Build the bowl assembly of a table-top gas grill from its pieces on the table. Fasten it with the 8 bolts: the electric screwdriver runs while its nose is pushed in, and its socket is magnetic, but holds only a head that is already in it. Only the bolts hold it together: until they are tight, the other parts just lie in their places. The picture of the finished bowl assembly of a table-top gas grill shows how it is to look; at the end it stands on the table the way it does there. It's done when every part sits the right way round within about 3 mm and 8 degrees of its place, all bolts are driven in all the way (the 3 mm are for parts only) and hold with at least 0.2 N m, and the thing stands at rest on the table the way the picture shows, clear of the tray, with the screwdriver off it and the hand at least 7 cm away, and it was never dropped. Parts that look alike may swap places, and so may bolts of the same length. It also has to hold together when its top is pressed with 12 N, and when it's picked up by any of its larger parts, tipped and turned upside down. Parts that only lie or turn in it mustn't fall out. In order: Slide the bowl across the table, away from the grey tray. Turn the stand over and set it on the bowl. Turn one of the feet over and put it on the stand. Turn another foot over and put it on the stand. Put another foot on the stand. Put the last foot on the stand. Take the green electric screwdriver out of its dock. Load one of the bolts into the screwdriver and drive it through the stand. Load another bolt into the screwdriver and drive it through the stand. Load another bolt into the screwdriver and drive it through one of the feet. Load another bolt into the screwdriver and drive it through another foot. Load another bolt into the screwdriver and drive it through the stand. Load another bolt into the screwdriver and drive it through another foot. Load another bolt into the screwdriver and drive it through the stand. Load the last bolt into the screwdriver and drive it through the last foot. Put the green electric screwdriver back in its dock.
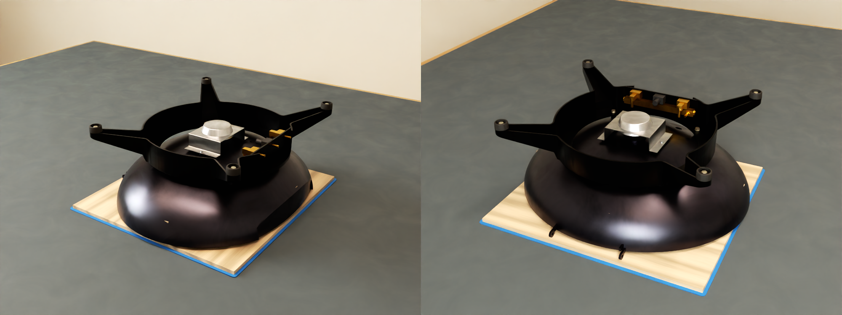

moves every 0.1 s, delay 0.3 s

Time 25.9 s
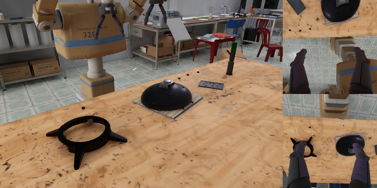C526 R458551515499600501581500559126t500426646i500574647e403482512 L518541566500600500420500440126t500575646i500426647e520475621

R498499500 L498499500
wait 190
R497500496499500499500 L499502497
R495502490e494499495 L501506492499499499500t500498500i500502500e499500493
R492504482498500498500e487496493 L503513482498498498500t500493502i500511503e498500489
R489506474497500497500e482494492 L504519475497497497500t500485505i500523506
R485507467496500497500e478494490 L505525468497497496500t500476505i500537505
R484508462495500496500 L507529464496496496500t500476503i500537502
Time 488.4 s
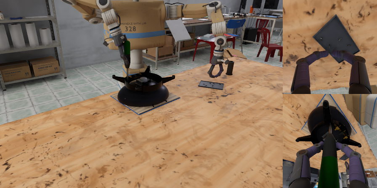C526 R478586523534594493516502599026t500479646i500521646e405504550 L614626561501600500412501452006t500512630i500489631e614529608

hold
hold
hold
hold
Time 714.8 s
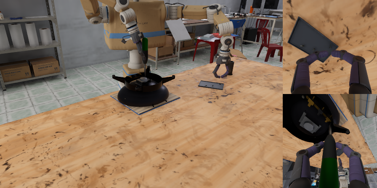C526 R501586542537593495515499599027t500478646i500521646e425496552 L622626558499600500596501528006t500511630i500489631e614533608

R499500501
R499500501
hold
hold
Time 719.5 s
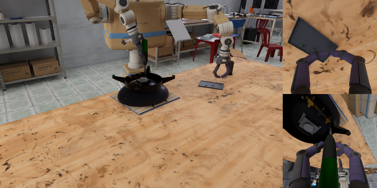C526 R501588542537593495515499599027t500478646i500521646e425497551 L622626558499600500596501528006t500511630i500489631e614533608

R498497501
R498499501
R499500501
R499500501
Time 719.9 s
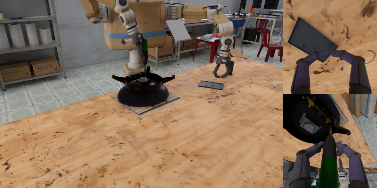C526 R501587542538593495515499599027t500478646i500521646e424497551 L622626558499600500596501528006t500511630i500489631e614533608

R499500501
R498500501
hold
hold
hold
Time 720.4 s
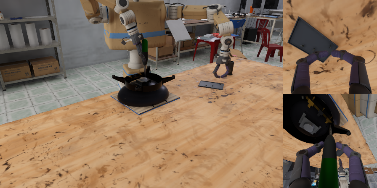C526 R501588542538592495515499599026t500478646i500521646e424497551 L622626558499600500596501528006t500511630i500489631e614533608

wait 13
R499498501
R499496501
hold
R499496500
hold
R499498501
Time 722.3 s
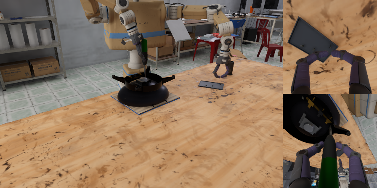C526 R501588542537593495515499599027t500478646i500521646e424497551 L622626558499600500596501528006t500511630i500489631e614533608

R498499501
R498500501
R498500501
R499500501
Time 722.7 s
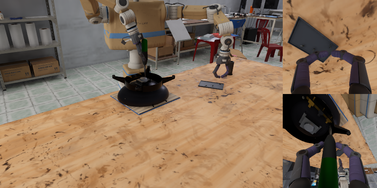C526 R501588542537593495515499599027t500478646i500521646e424497551 L622626558499600500596501528006t500511630i500489631e614533608

hold
hold
hold
hold
R498500501
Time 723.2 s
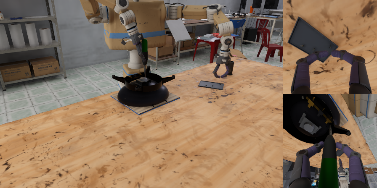C526 R501588542538593495515499599026t500478646i500521646e424497551 L622626558499600500596501528006t500511630i500489631e614533608

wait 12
R499501501
R499502501
R499503501
R499503501
R499503501
Ri500462479
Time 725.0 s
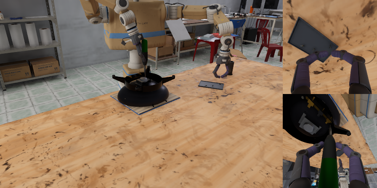C526 R501588542538592495515499599026t500478646i500521646e424498551 L622626558499600500596501528006t500511630i500489631e614533608

R498502501
R498503501
hold
hold
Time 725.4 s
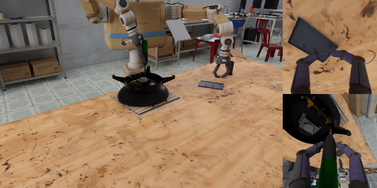C526 R501589542538592494515500599026t500478646i500521645e425498551 L622626558499600500596501528006t500511630i500489631e614533608

hold
hold
R498503502
hold
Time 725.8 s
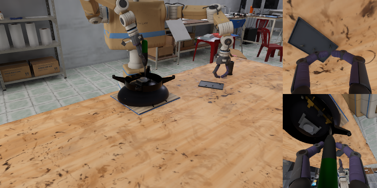C526 R501589542538592494515500599026t500478646i500521645e425498551 L622626558499600500596501528006t500511630i500489631e614533608

hold
hold
R498503501
hold
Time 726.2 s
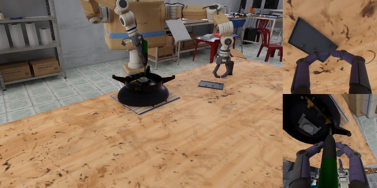C526 R501589542538592494515500599026t500478646i500521645e425498550 L622626558499600500596501528006t500511630i500489631e614533608

hold
R498502501
hold
hold
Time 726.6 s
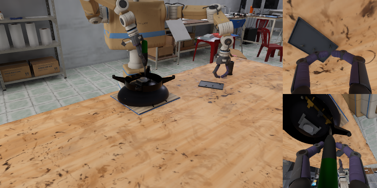C526 R501590542538592494515500599026t500478646i500521645e425498550 L622626558499600500596501528006t500511630i500489631e614533608

R498503501
hold
Ri500462480
hold
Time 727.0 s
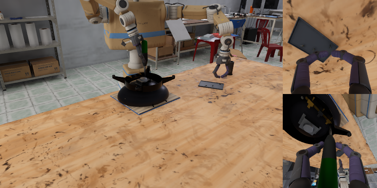C526 R501590542538592494515500599026t500478646i500521645e425498550 L622626558499600500596501528006t500511630i500489631e614533608

hold
hold
hold
hold
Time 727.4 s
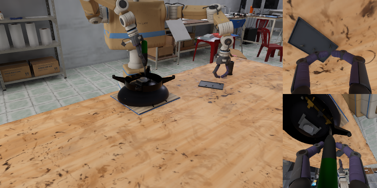C526 R501590541538592494515500599026t500478646i500521645e424498550 L622626558499600500596501528006t500511630i500489631e614533608

hold
hold
hold
hold
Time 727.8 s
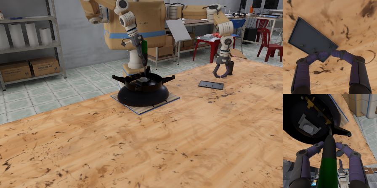C526 R501590541538592494515500599026t500478646i500521645e424498550 L622626558499600500596501528006t500511630i500489631e614533608

hold
hold
hold
hold
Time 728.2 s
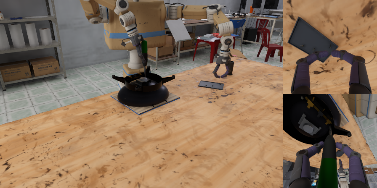C526 R501590541538592495515500599026t500478646i500521645e424499550 L622626558499600500596501528006t500511630i500489631e614533608

hold
hold
hold
hold
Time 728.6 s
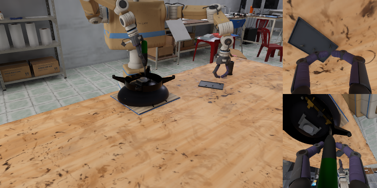C526 R501590542538592495515500599027t500478646i500521645e424499550 L622626558499600500596501528006t500511630i500489631e614533608

hold
hold
hold
hold
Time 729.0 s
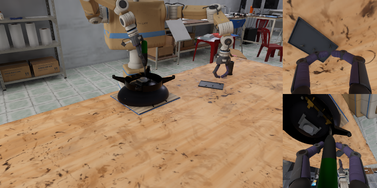C526 R501590541538592495515500599027t500478646i500521645e424499550 L622626558499600500596501528006t500511630i500489631e614533608

hold
hold
hold
hold
hold
hold
hold
hold
hold
Rt500528487
hold
hold
hold
hold
hold
hold
hold
hold
hold
hold
hold
hold
hold
hold
hold
hold
hold
hold
hold
hold
hold
hold
hold
hold
hold
Ri500462481
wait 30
L499500501
L499505501
R499501502 L498512501
R499500501 L498518501
R499499501 L498520501
R499497501 L499517501
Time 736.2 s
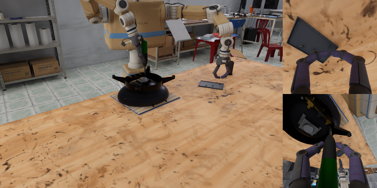C526 R501590542538592495515500599027t500478646i500521646e425499550 L622627558499600500596501528006t500511630i500489631e613534607

R499495501 L498512502
R499491501e501494504 L497506501
R499483501i500462480 L495502501e496500496
R500472501 L494500500
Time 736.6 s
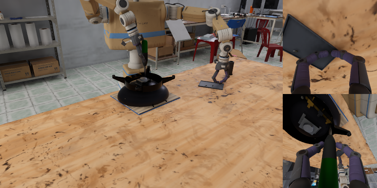C526 R501589542538592495515499599027t500478646i500521646e425498551 L622635558499600500596501528006t500511630i500489631e612539606

R500466501 L493500500t500501500
R499464500 L494501500
R499463500 L495501500
R498469501 Li500499500
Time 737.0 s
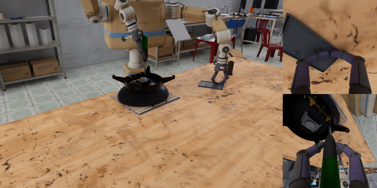C526 R501582542538593495515500599027t500478646i500522646e424494553 L621638558499600500596501528005t500511630i500489631e611539605

R499476501
R499487501 Lt500500501i500498501
R499494501
hold
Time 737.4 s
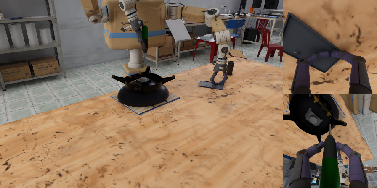C526 R501569542538593495515500599027t500478646i500522646e421488557 L620638558500600500596500528005t500512629i500490630e611540605

Li500498502
Lt500501502
hold
Li500497502
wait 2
Lt500501502
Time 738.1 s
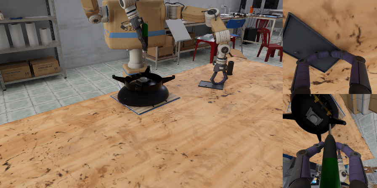C526 R501567542537593495515499599027t500478646i500522646e421487558 L620638558500600500596500528005t500511630i500490630e611540605

Ri500461479
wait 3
Lt500498502i500502502
Lt500496501i500504501
Lt500496500i500505500
Lt500496500i500505500
Lt500499499i500503498
Lt500498498i500505497
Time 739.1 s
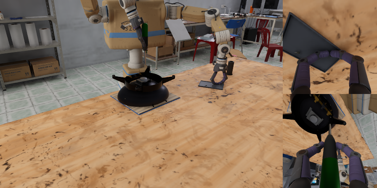C526 R501567542537593495515499599027t500478646i500522646e421487558 L619638558500600500596501528000t500508630i500492631e611540605

Lt500497497i500506496
Lt500496498i500507497
Li500508496
L499500502t500495498
